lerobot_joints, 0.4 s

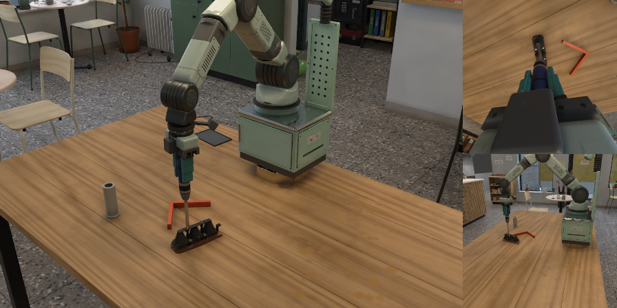R joints -11 40 1 91 -1 48 24, 526 73 231, 1 0 -100, -20 -98 0, 31. Camera 1294 986 883, -65 -62 -45, -69 73 -1
{"j1.pos": -10.6, "j2.pos": 39.7, "j3.pos": 0.8, "j4.pos": 91.1, "j5.pos": -1.2, "j6.pos": 48.2, "j7.pos": 23.6, "grip.pos": 33}

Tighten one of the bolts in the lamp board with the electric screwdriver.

{"j1.pos": -10.7, "j2.pos": 39.8, "j3.pos": 0.7, "j4.pos": 90.9, "j5.pos": -1.4, "j6.pos": 47.9, "j7.pos": 23.7, "grip.pos": 0}
